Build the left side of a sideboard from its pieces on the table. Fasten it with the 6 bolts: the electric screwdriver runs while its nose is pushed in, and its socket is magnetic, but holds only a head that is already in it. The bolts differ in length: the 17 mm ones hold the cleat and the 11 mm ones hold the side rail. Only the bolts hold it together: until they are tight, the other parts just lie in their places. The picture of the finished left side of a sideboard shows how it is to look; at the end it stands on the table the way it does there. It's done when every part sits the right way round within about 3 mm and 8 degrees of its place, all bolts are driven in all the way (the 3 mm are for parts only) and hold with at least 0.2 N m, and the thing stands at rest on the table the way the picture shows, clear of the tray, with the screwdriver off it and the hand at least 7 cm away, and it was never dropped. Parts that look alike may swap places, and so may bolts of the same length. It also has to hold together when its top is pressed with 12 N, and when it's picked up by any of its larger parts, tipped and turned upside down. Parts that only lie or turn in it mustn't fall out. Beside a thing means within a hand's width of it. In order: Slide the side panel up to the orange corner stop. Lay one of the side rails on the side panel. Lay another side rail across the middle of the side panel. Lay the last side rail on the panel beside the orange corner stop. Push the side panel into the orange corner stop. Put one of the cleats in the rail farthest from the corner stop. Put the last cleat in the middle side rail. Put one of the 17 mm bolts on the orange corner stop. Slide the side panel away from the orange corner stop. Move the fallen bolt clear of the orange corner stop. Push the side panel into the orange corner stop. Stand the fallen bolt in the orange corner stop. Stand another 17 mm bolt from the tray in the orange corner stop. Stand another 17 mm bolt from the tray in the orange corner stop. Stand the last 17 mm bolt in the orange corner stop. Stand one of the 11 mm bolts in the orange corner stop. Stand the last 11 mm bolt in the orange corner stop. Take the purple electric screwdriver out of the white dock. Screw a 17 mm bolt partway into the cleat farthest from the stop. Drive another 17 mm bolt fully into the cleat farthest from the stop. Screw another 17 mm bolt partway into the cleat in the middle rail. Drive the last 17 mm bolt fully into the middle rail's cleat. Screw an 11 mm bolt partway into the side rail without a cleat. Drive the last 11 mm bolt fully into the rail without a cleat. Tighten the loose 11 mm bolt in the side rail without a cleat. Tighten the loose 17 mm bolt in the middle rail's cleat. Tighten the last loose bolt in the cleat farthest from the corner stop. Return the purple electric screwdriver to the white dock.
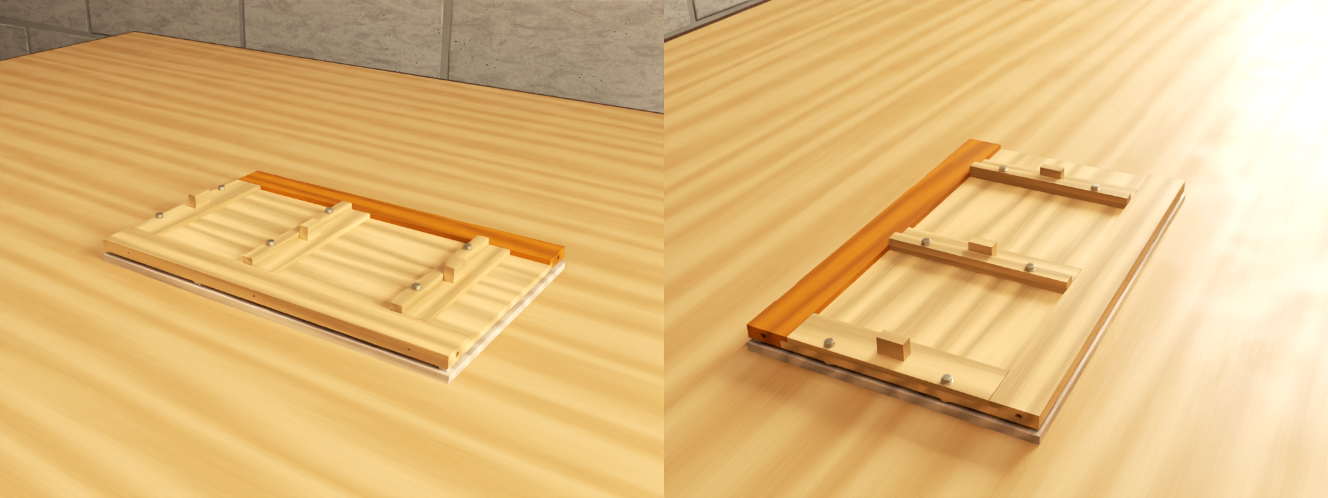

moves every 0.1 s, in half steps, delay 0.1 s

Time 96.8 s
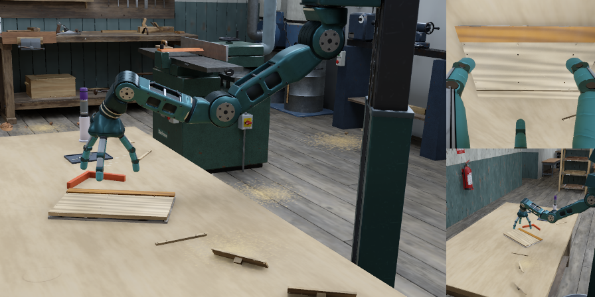C515 R423621646499600492585496447148t500416652i573542652m428542653e500579659

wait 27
R498504500
R496514500
R492530500
R488548501
